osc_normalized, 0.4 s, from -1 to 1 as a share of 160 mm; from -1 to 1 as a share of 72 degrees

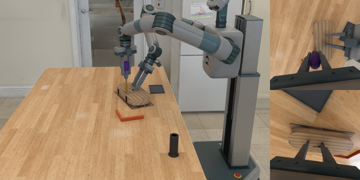R 578 -3 831, 50 19 -84, -35 94 0, 50. L 638 80 950, 0 0 -100, -87 -50 0, 34. Base. Camera 646 1947 1562, -3 -93 -36, -100 4 -1

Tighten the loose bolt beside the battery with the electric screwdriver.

[0.000, 0.000, 0.000, 0.000, 0.000, 0.000, 0.22, -0.002, -0.003, -0.018, 0.000, 0.000, 0.000, 0.62, 0.000, 0.000, 0.000]
